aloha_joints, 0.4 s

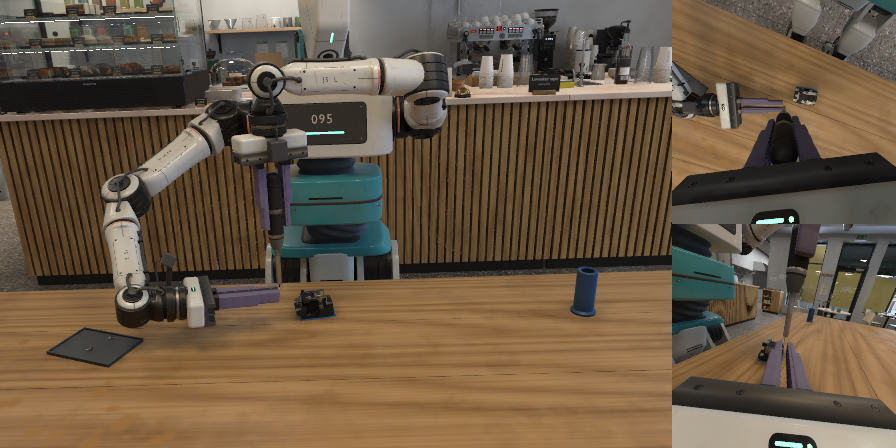R joints 60 41 -87 62 -16 84 -115, 428 -97 71, -34 94 -9, 94 34 0, 9. L joints 111 -3 -94 74 112 -91 107, 425 -81 223, 0 -1 -100, -50 86 0, 31. Torso joints 292. Base. Camera 1406 72 552, -94 -4 -33, -3 100 -4
[1.946, -0.045, -1.643, 1.299, 1.960, -1.589, 1.860, 0.24, 1.039, 0.716, -1.525, 1.089, -0.284, 1.470, -2.014, 0.07, 0.292, 0.000, 0.000, 0.000]

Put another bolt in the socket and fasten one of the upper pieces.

[1.978, 0.058, -1.629, 1.474, 1.978, -1.583, 1.933, 0.16, 1.153, 0.799, -1.603, 1.127, -0.341, 1.464, -1.704, 0.07, 0.291, 0.000, 0.000, 0.000]
